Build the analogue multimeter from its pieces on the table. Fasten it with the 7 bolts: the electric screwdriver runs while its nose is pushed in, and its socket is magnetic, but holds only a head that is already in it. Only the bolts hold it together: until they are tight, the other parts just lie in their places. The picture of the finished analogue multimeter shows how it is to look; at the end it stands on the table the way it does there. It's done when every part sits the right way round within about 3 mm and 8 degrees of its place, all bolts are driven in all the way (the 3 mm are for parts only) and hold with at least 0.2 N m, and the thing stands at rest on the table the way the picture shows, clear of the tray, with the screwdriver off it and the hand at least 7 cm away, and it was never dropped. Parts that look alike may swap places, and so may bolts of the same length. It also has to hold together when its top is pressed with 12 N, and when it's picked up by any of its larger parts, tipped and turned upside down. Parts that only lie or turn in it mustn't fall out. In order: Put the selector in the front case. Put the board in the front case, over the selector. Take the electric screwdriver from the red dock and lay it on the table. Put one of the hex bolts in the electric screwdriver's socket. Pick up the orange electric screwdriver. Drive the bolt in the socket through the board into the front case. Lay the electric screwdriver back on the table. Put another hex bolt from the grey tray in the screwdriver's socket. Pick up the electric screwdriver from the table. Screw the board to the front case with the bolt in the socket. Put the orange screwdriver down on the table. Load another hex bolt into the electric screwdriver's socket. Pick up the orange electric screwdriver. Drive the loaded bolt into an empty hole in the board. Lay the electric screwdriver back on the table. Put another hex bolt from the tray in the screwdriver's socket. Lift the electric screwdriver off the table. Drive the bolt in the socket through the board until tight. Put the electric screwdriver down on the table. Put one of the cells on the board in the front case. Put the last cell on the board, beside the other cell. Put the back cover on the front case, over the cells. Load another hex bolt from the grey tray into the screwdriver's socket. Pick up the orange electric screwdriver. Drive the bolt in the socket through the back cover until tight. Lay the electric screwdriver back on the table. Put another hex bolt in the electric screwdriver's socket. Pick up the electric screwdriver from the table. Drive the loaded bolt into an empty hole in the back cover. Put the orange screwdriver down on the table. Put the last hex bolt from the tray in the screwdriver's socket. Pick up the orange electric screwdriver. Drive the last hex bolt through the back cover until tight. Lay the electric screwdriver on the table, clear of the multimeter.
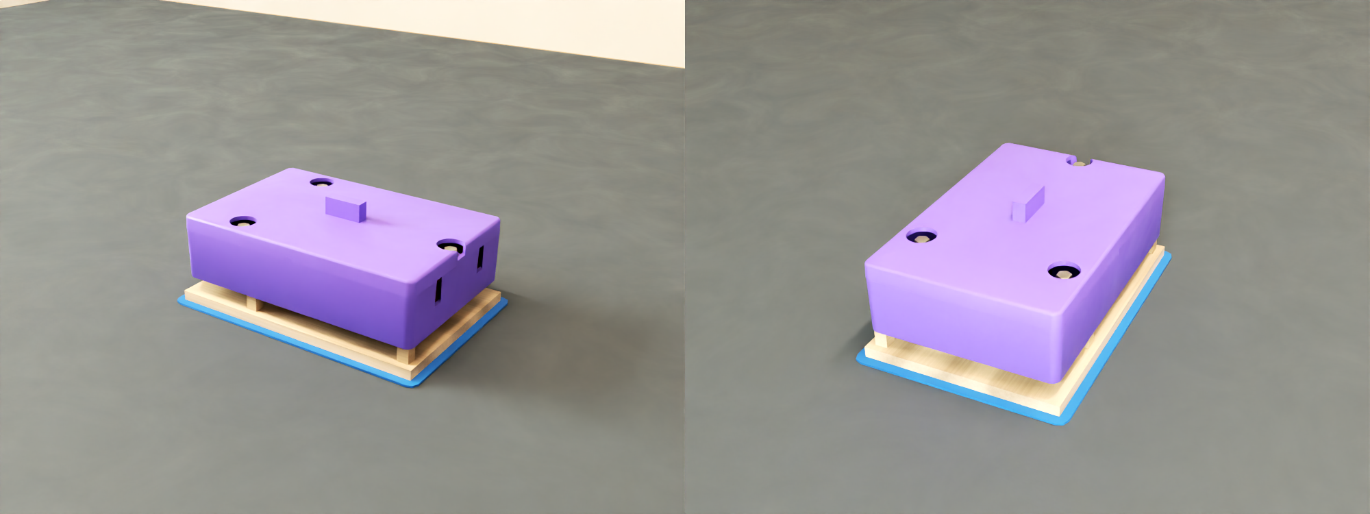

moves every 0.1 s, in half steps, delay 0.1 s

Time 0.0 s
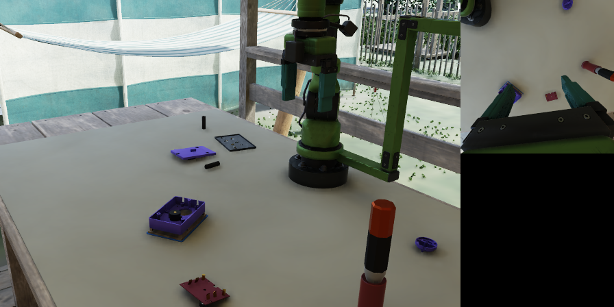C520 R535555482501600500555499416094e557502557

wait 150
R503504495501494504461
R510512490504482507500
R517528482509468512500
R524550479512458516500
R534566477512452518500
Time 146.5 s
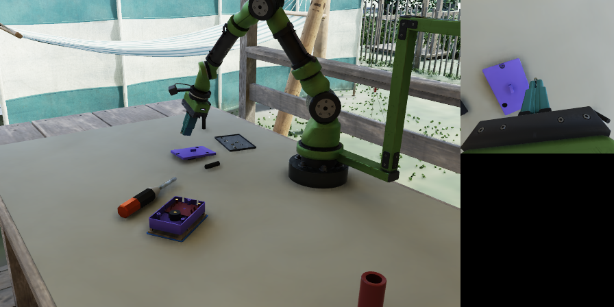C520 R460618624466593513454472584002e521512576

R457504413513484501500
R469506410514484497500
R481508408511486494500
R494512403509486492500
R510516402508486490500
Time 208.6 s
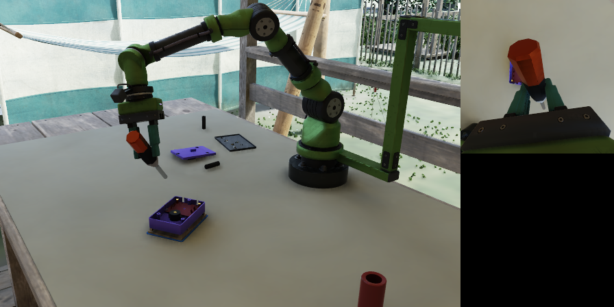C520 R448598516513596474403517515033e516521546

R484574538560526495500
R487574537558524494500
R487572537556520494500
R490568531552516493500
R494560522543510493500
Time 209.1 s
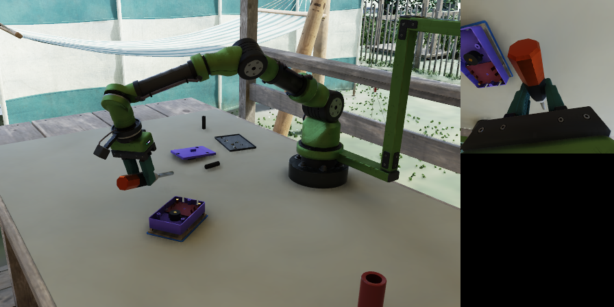C520 R444618526518595525410506542033e508541531

R497548515533506493500
R500534508520502496500
R501524504508500498500
R500516500
R500514498500500500515
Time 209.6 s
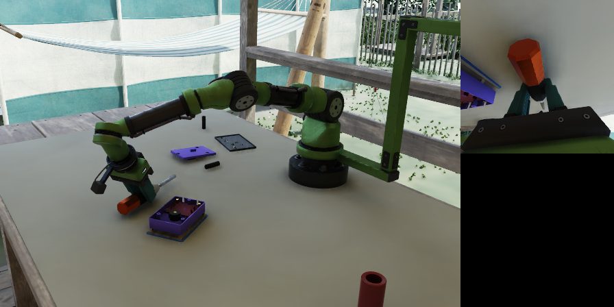C520 R444629529523587544411500546033e502559526

R500508500500500500513
hold
hold
hold
hold
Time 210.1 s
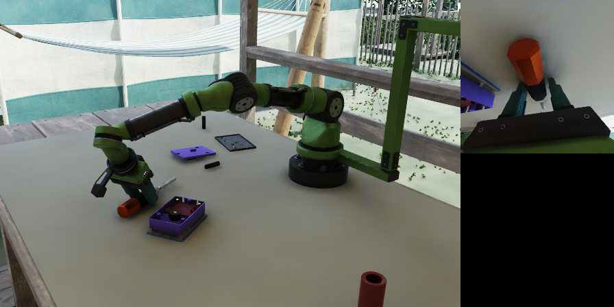C520 R444630529523587544411500546046e502560526

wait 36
R500494500
R500480500
R498466502
R498460500
R502460508500500498466
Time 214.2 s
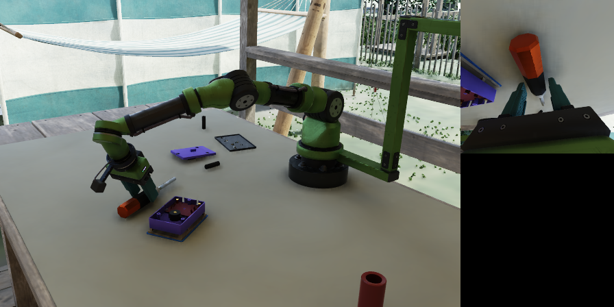C520 R444626529523587544411500546046e503558526

R511468532497500496500
R517478562495498495500
R522484583494498493500
R525486597494500491500
R530488602492502493500
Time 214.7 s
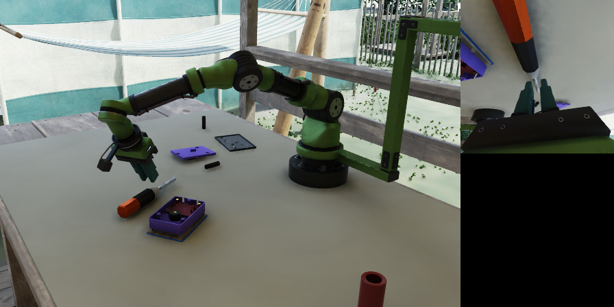C520 R447619540526587541411505545012e506546529

R534492601492502493500
R534496601492504493500
R534496601493506495500
R536494601495506497500
R539494598495506497500
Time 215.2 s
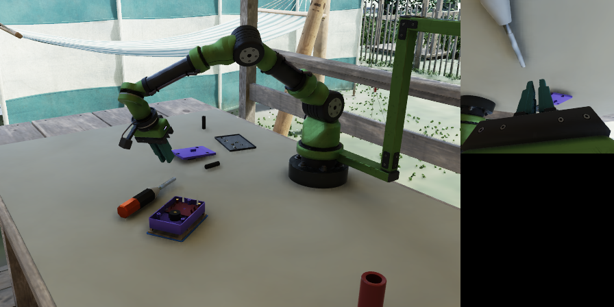C520 R455617568532589534413513548012e507533540

R543496597495508497500
R544500595494508499500
R546502591494508501500
R550502590496510501500
R551502589498510502500
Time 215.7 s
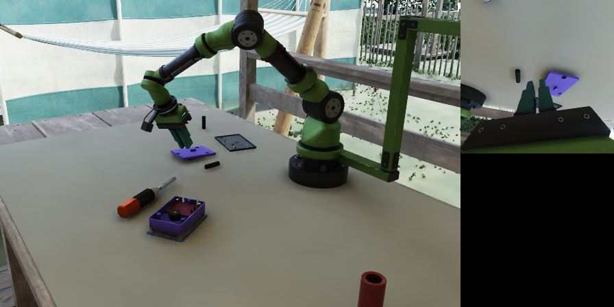C520 R467616594535590526417517553012e509526551

R555504587499510504500
R562508581499510504500
R569510575499510506500
R573510573500510508500
R572508569500510508500
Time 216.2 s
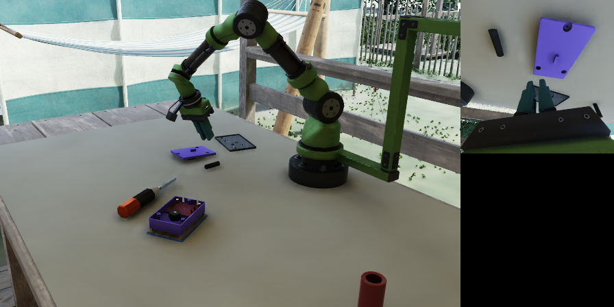C520 R483618617533592522421515560012e511521561

R575510566502510510500
R576516562504508511500
R575522558504506511500
R568526551504504511500
R553528536504502511500
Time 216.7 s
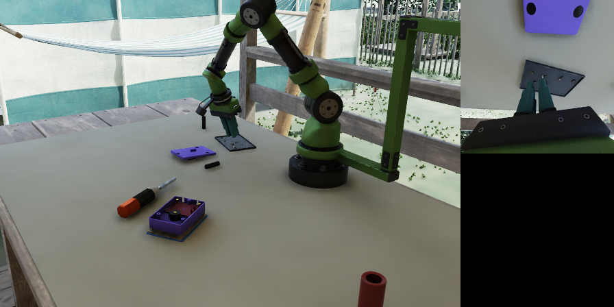C520 R503622634526594521426506566012e516516571

R533526522504500507500
R514514509
R502504502
R500500500500500500500
R500500500
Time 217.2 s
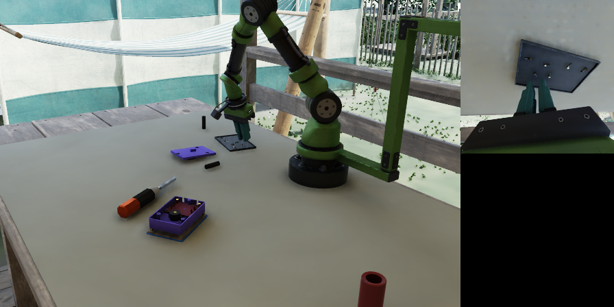C520 R511627640521595523426500567012e516515576

hold
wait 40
R498506500500496500500
R498510498500492500500
R498512498500492500500
R498510498500494500500
